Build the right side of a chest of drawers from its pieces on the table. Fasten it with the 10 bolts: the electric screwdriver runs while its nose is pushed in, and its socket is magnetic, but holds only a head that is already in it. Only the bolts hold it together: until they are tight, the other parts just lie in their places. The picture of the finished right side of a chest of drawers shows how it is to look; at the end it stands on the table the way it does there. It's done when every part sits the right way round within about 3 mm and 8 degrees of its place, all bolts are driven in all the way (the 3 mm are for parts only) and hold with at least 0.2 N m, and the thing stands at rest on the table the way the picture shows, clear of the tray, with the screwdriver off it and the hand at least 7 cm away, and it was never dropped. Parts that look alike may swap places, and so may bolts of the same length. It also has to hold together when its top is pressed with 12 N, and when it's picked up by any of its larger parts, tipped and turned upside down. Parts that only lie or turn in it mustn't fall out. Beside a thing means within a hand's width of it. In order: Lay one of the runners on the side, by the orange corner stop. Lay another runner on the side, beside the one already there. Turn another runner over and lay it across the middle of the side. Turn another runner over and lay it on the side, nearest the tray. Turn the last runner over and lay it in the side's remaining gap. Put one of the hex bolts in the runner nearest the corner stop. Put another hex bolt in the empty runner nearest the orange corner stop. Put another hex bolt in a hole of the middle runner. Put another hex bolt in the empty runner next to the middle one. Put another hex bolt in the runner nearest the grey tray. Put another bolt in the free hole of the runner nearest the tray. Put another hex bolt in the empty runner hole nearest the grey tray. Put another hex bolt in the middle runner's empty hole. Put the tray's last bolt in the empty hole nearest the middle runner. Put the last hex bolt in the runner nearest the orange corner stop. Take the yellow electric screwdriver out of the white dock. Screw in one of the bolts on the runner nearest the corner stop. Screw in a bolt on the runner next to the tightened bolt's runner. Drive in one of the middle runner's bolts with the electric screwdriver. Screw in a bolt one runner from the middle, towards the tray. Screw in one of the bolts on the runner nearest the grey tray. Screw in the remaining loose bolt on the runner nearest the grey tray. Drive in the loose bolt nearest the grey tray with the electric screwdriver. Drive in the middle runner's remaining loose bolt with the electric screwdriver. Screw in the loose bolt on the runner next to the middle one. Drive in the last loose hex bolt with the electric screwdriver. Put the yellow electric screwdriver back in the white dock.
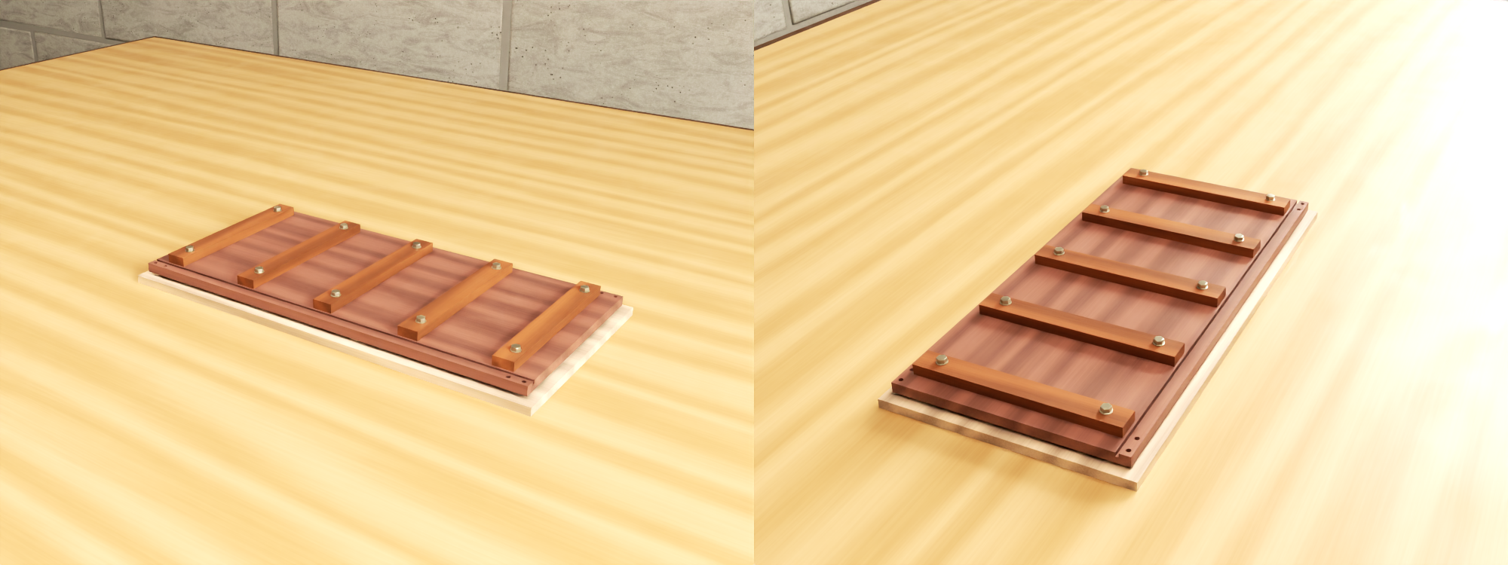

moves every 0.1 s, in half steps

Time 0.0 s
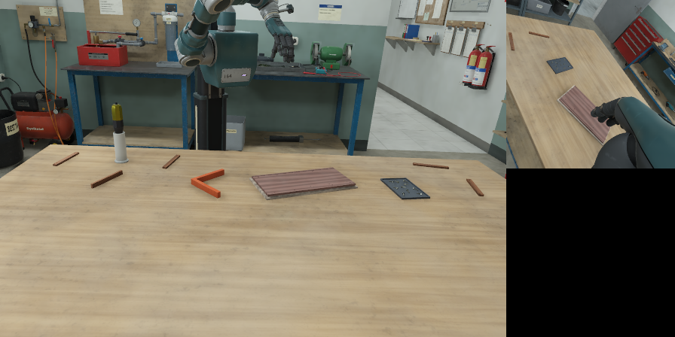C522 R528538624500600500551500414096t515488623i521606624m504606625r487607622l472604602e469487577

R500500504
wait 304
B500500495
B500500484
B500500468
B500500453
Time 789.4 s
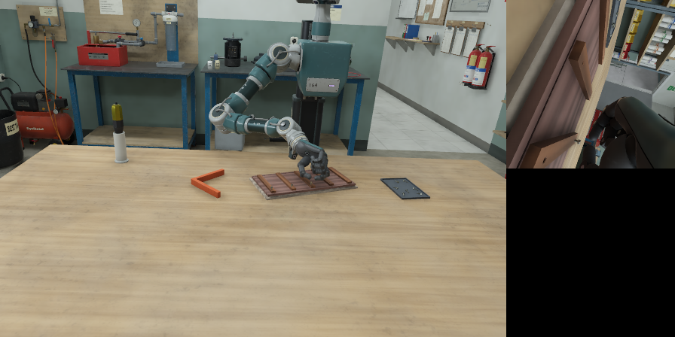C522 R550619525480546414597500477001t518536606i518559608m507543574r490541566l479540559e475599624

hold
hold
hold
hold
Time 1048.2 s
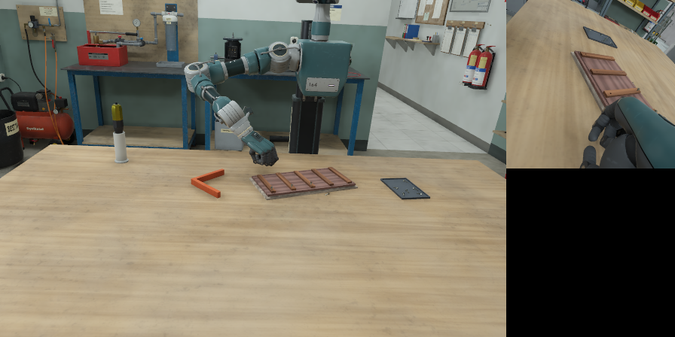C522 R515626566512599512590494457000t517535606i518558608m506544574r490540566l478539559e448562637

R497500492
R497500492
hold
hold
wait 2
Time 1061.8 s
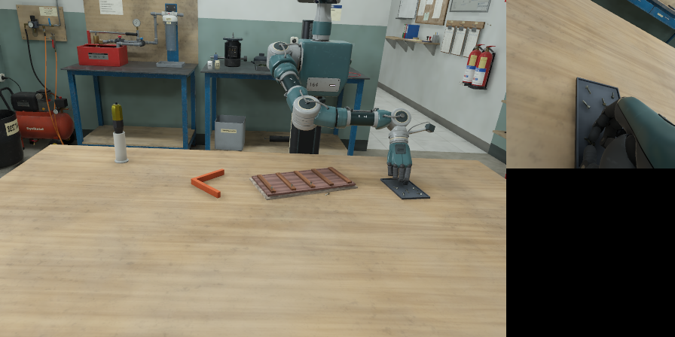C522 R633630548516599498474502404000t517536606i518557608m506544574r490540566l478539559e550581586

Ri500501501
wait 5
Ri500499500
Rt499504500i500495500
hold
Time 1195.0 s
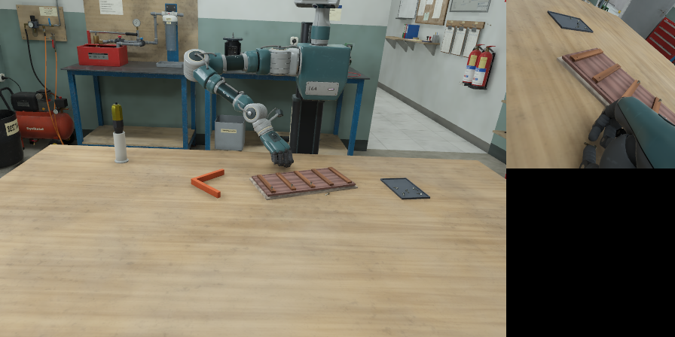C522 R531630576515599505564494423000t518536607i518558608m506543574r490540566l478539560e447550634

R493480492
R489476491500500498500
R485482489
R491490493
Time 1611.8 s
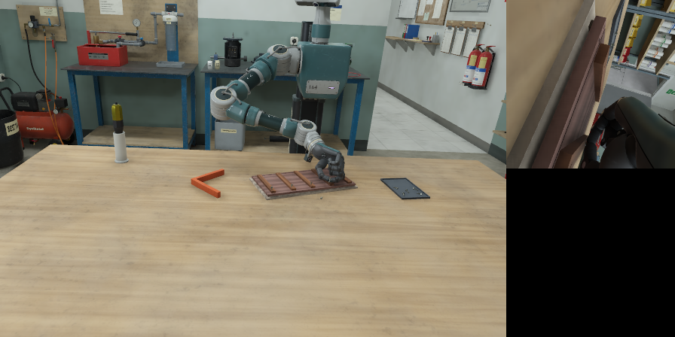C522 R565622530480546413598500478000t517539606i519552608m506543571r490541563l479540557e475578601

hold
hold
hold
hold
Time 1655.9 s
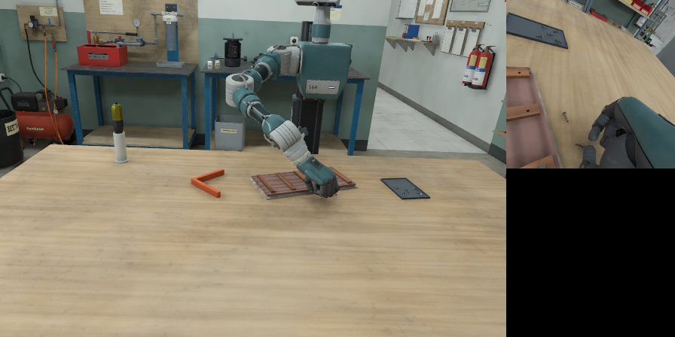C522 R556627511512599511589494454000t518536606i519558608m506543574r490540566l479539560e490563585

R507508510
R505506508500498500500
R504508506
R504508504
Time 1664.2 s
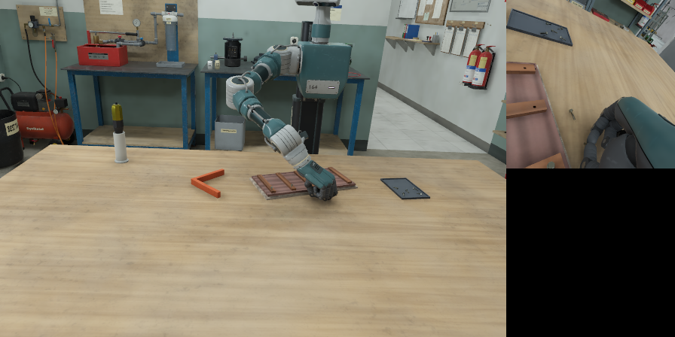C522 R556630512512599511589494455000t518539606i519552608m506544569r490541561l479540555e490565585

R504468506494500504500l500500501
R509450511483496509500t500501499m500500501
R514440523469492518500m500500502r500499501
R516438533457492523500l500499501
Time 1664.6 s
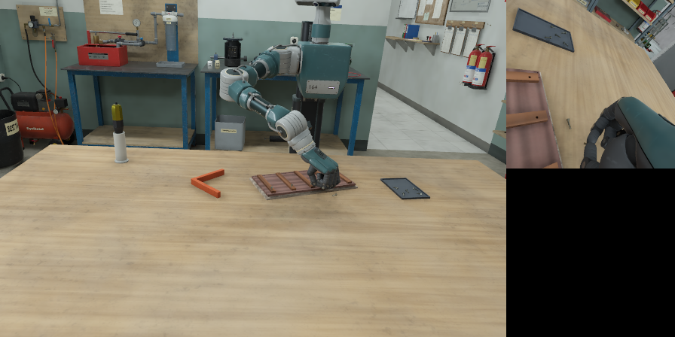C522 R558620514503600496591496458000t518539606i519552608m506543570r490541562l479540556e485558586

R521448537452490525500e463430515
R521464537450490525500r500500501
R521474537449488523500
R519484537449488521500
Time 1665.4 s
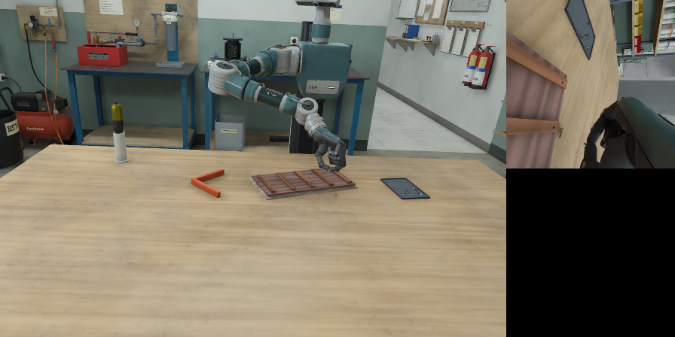C522 R563612526481570431596499473000t518539606i519552608m507543572r490541563l479539557e475554593

R516524527447492518500
R514534523455494513500
R511540517469496510500
R505534512482496505500
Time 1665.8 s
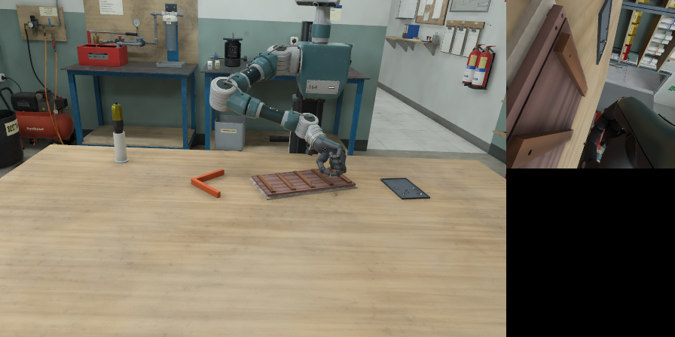C522 R565618530479547414597500477000t518539606i519552608m507543572r490541563l479539558e475569596

R502518504
hold
R502500500
hold
hold
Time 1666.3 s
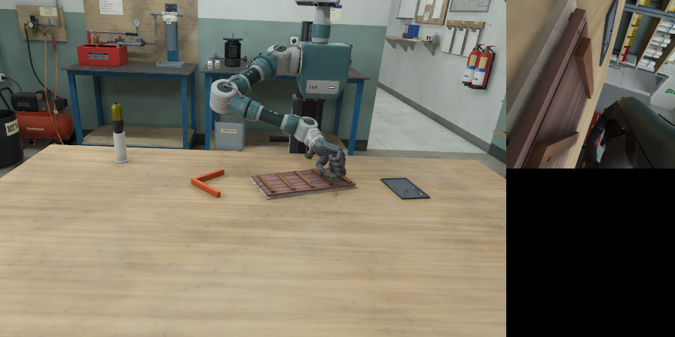C522 R566619530480546413597500478000t518539606i519552608m507543572r490541563l479539558e476571597

hold
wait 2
Rt500500501
hold
hold
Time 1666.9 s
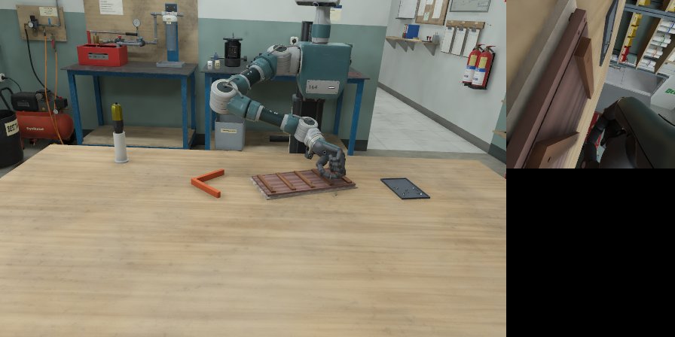C522 R566619530480546413597500478000t518539607i519552608m507543572r490541563l479539558e476571597

Rt500501499
hold
hold
Rt500501500
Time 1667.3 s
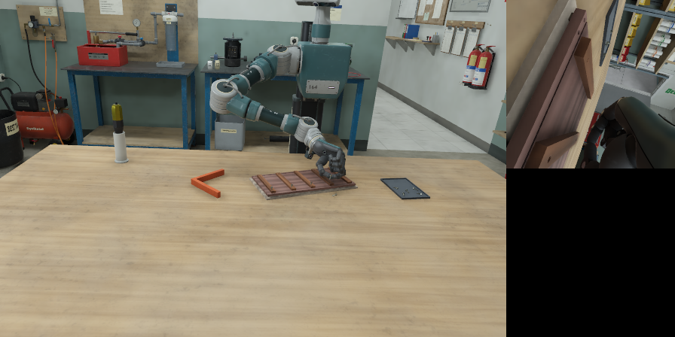C522 R566619530480546413597500478000t518539606i519552608m507543572r490541563l479539558e476571597

hold
hold
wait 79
R502500502
R502504504
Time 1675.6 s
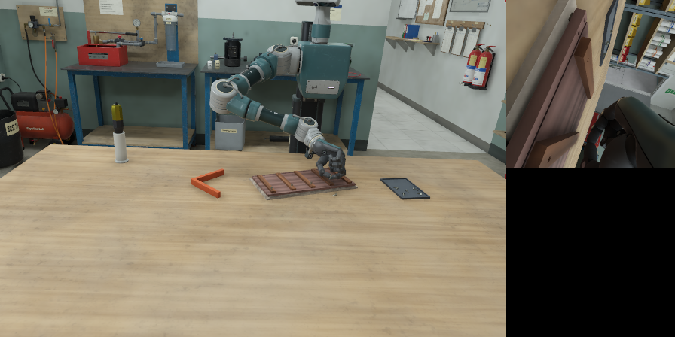C522 R566619530480546413597500478000t518539606i519552608m507543572r490541563l479539558e476571597

R502508504e502498498
R500508504
R502506502
R502506504
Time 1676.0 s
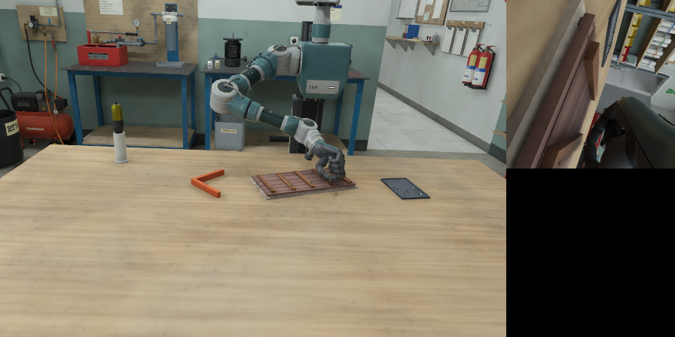C522 R565621530480546413597500478000t518539606i519552608m507543572r490541563l479539558e476571597

R504504504
hold
hold
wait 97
R500500504
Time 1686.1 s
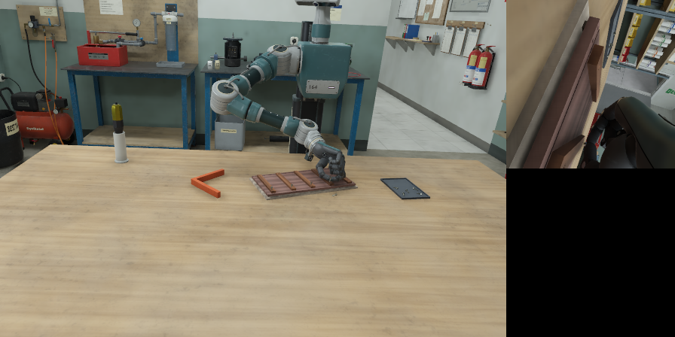C522 R566622530480546413597500478000t518539606i519552608m507543572r490541563l479539558e476572597

hold
R500502502
hold
hold
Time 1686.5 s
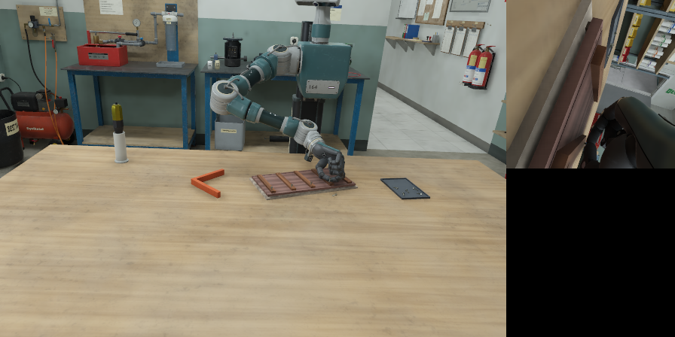C522 R566622530480546413597500478000t518539606i519552608m507543572r490541563l479539558e476572597

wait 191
R502498504
R502498502
hold
hold
hold
hold
hold
hold
hold
hold
hold
hold
hold
hold
hold
hold
hold
hold
hold
hold
hold
hold
hold
hold
hold
hold
hold
hold
hold
hold
hold
hold
hold
hold
hold
hold
hold
hold
hold
hold
hold
hold
hold
hold
hold
hold
hold
hold
hold
hold
hold
hold
hold
hold
hold
hold
hold
hold
hold
hold
hold
hold
hold
hold
hold
hold
hold
hold
hold
hold
hold
hold
hold
hold
hold
hold
hold
hold
hold
hold
hold
hold
hold
hold
hold
hold
hold
hold
hold
hold
hold
hold
hold
hold
hold
hold
hold
hold
hold
R502500500
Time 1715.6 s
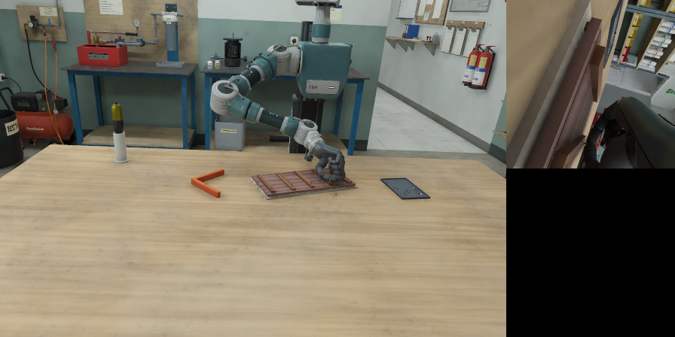C522 R566622530480546413597500478000t518539606i519552608m507543572r490541563l479539558e476572597

hold
hold
R502500502
hold
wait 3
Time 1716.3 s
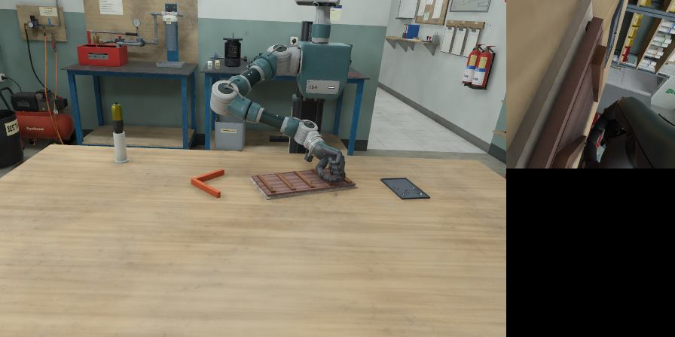C522 R566622530480546413597500478000t518539606i519552608m507543572r490541563l479539558e476572597

hold
hold
hold
hold
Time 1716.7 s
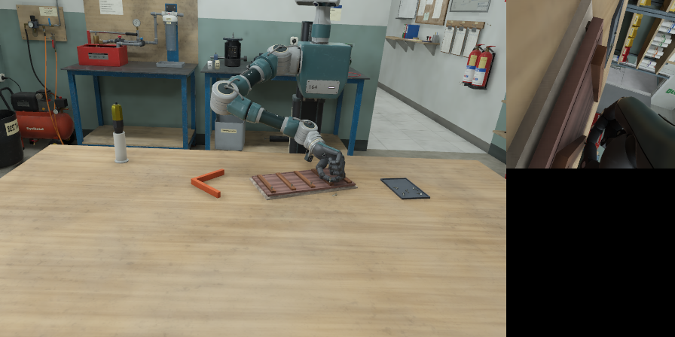C522 R566622530480546413597500478000t518540607i519552608m507543572r490541563l479539558e476572597

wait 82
Rt500501499
hold
hold
hold
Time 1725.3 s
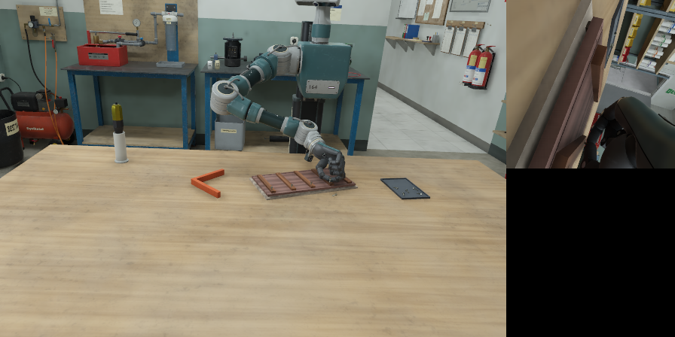C522 R566622530480546413597500478000t518540606i519552608m507543572r490541563l479539558e476572597

hold
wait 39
Rt500501500
hold
hold
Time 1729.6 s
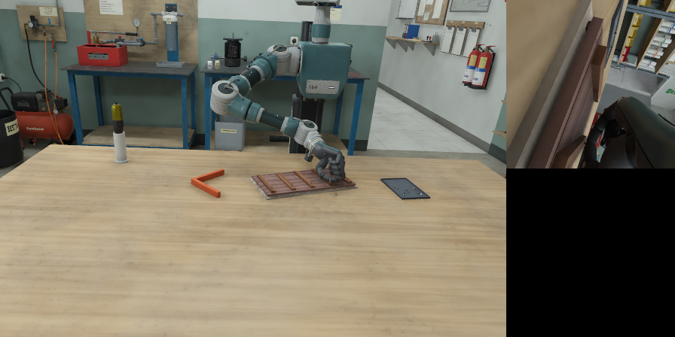C522 R566622530480546413597500478000t518540606i519552608m507543572r490541563l479539558e476572597

hold
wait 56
R502496502
R502494502
R500490502
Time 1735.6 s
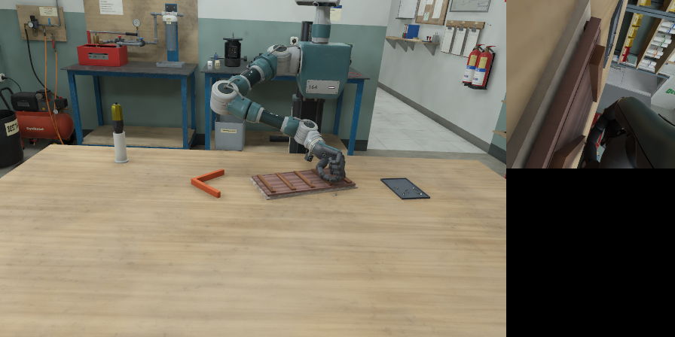C522 R566622530480546413597500478000t518540607i519552608m507543572r490541563l479539558e476572597

R500490502
R502492502
R502496502
hold
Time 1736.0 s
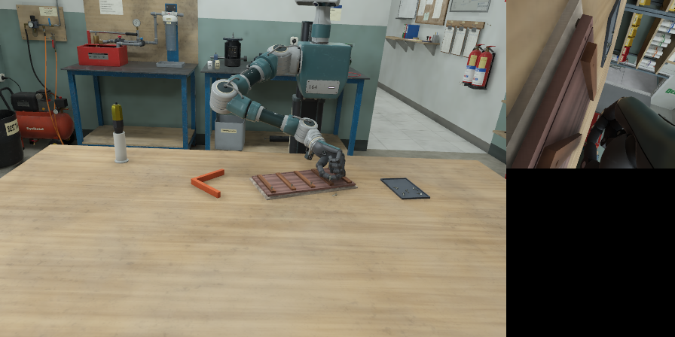C522 R566620530480546413597500478000t518540607i519552608m507543572r490541563l479539558e476571597

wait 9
R502496502
R502494502
R497480508506502500500
R489468517514502497500
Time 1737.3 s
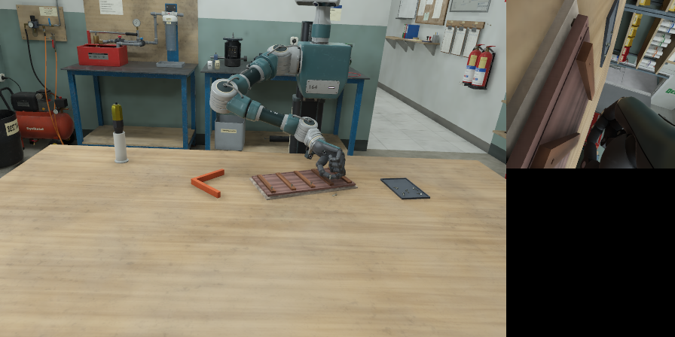C522 R566620530480546413597500478000t518540607i519552608m507543572r490541563l479539558e475570597

R474460536528504492500
R458462555541506487500
R448470568549508485500
R447482570553508484500
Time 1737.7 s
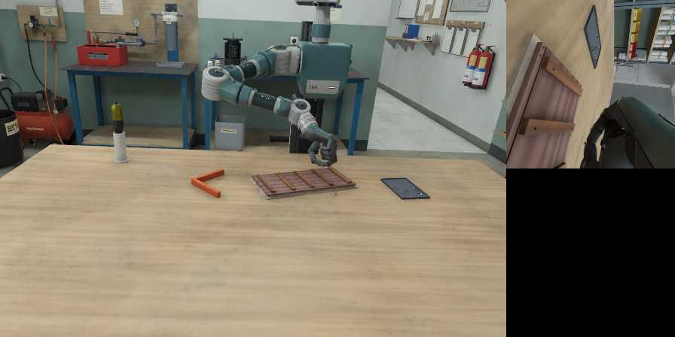C522 R558613540481568429596499474000t518540607i519552608m507543572r490541563l479539558e466559602

R446494568555508482500e449436550
R446502566557508480500
R446510568557508478500
R447514570555508478500
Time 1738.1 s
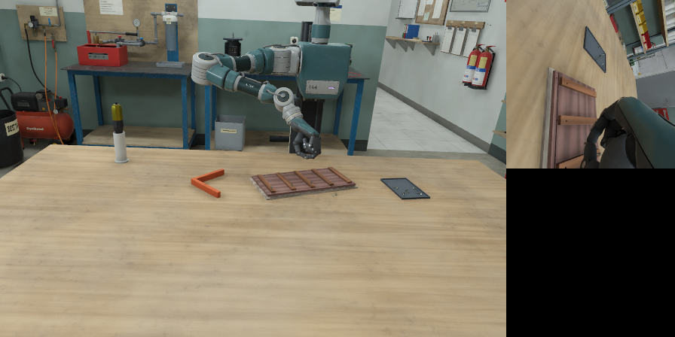C522 R548613553488589456595498469000t518540607i519552608m507543572r490541563l479539558e457548613

R447520570555510476500
R444526566555510476500
R446538562551510477500
R450548557545508479500
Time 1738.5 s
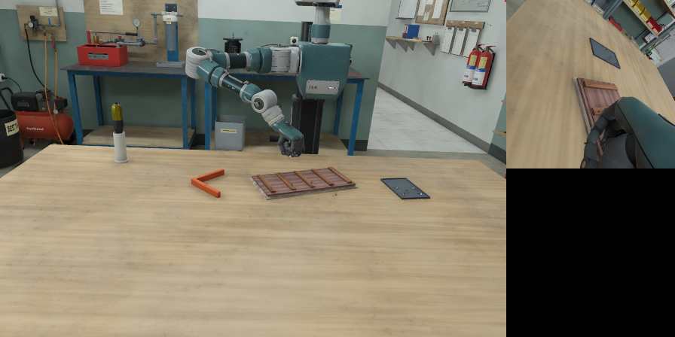C522 R536619569503600495592495461000t518540607i519552608m507543572r490541563l479539558e450546625

R465552544533506484500
R480546525519504491500
R493528511510502495500
R498512504
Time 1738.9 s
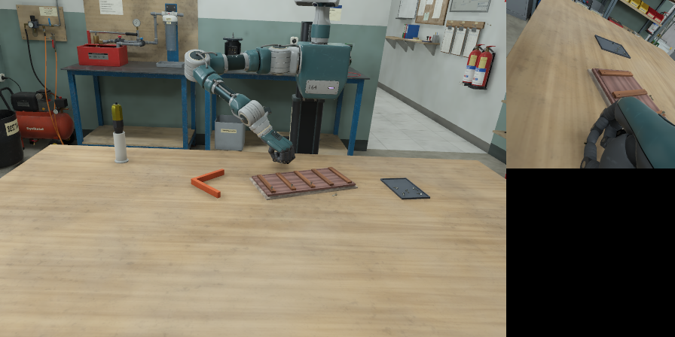C522 R531627576511599511590494457000t518540607i519552608m507543572r490541563l479539558e448549630

hold
hold
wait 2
R502502502
R502506502
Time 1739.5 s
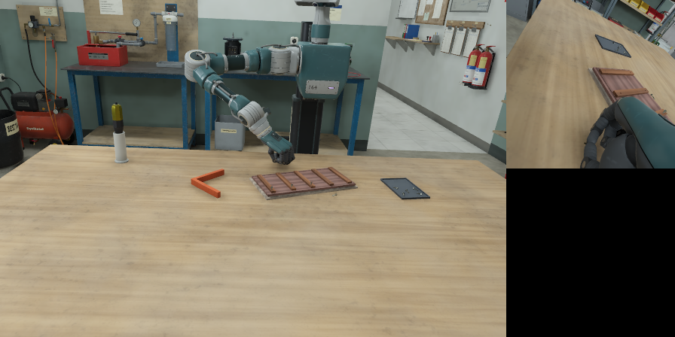C522 R531628576512599512590494457000t518540607i519552608m507543572r490541563l479539558e448550629

R500508502
R500508502
R500508502
R502508504
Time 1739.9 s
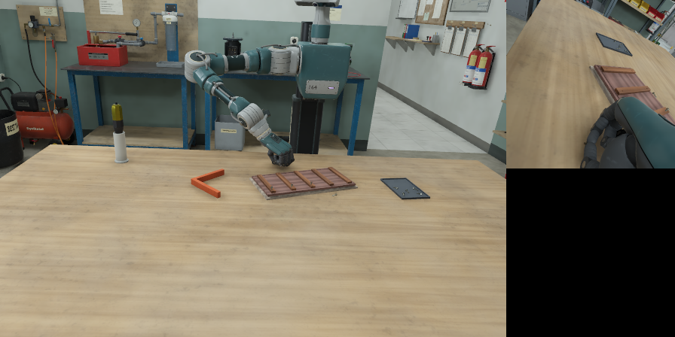C522 R531630576512599512590494457000t518540606i519552608m507543572r490541563l479539558e448550629

R502508504
R502498502
hold
hold
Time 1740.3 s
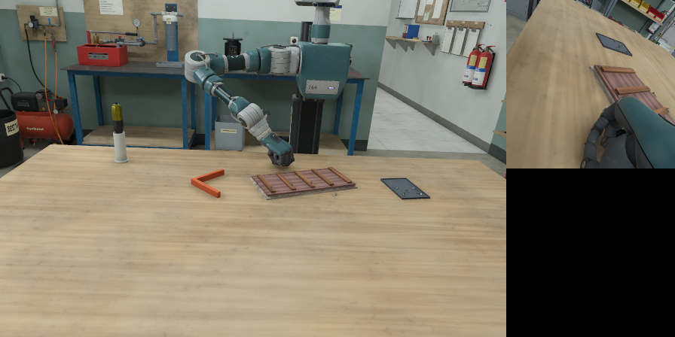C522 R531630576512599512590494457000t518540606i519552608m507543572r490541563l479539558e448550629

hold
hold
hold
hold
Ri500499500
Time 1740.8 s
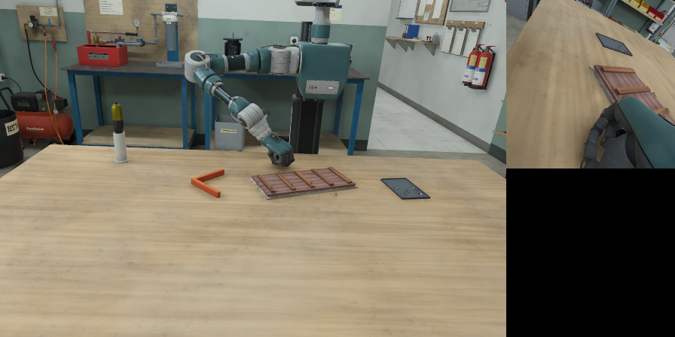C522 R531630576512599512590494457000t518540606i519552608m507543572r490541563l479539558e448550629

Rt500499500i500501500
Rt500498500i500502500
R500500502t500497500i500503500
Rt500496500i499505500m500500501r500500501
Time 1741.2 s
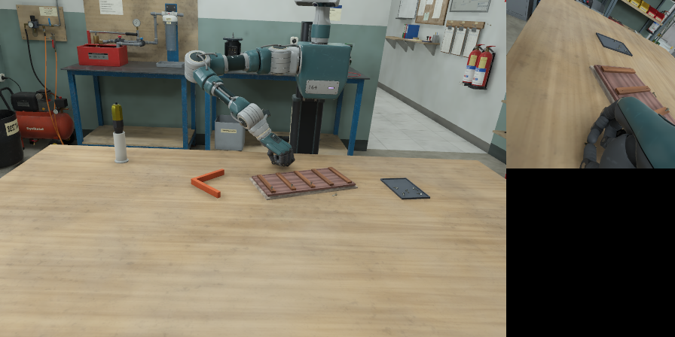C522 R531630576512599512590494457000t518538607i519554608m507543572r490541563l479539558e448550629

Rt500498500m500500502r500500502l500500501
hold
Rl500500501
Rr500500501
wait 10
Rm500500501
hold
Rl500500501
hold
hold
hold
hold
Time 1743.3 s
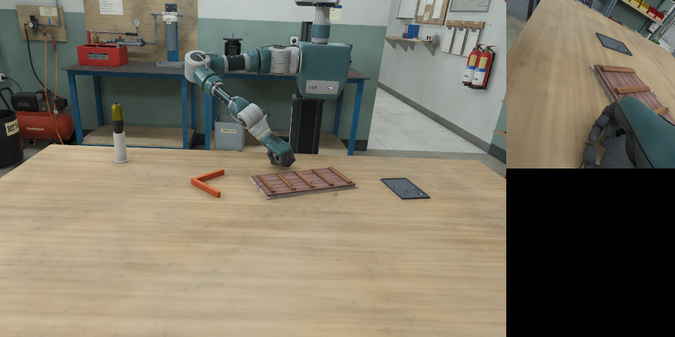C522 R531630576512599512590494457000t518536606i518558608m507543574r490540566l478539560e448550629

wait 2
R502492500
R500482494
R497476488
R497478486
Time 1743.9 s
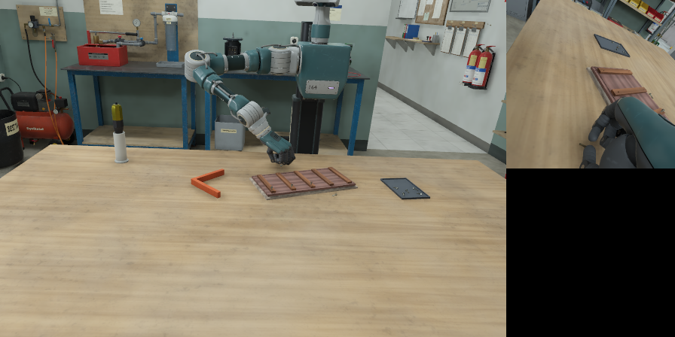C522 R530628575512599512590494457000t518536606i518558608m507543574r490540566l478539560e448550630

R497486490
hold
R502496500
R502498502498500500500
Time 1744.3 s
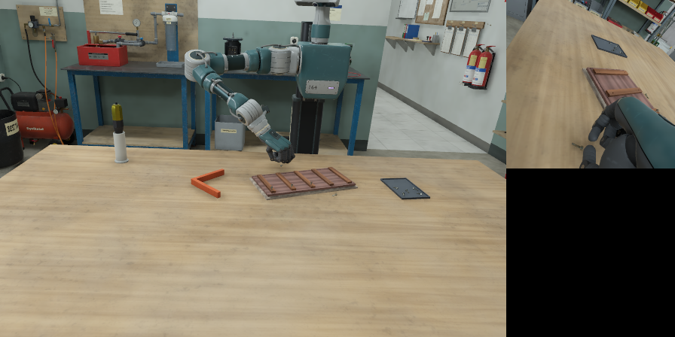C522 R530626573512599512590494457000t518536606i518558608m507543574r490540566l478539560e448549629

hold
R502500502
hold
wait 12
R502500504500502500500
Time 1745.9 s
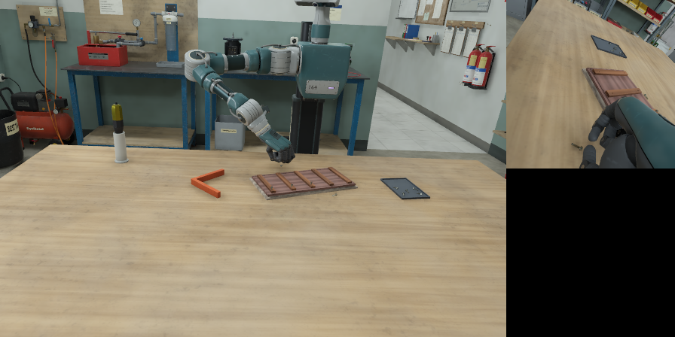C522 R530626573512599511590494457000t518536606i518558608m507543574r490540566l478539560e448549630

R503504508
R503506512500504500500
R503506512500504500500
R505506510500504500500
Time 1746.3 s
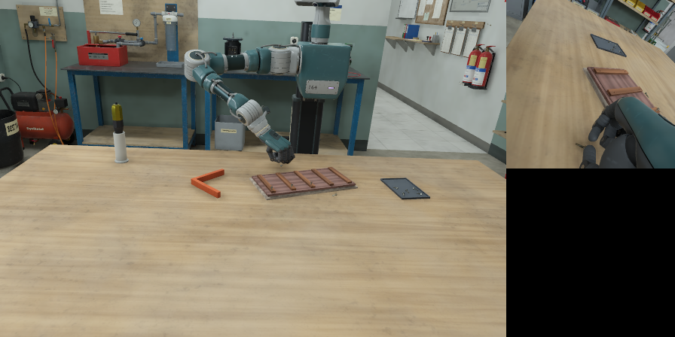C522 R530627574512599511589494455000t518536606i518558608m507543574r490540566l478539560e448550631

R505506510500504500500
R505508508500504500500
R502508506
R502510504
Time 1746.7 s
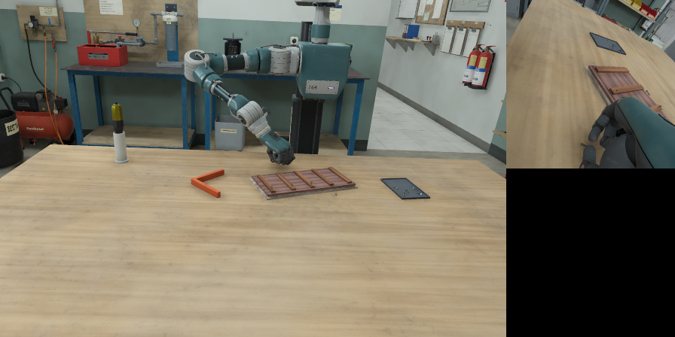C522 R530628576513599511588494453000t518536606i518558608m507543574r490540566l478539560e448550631

R500510502
R502508502
R502506502
R502506502
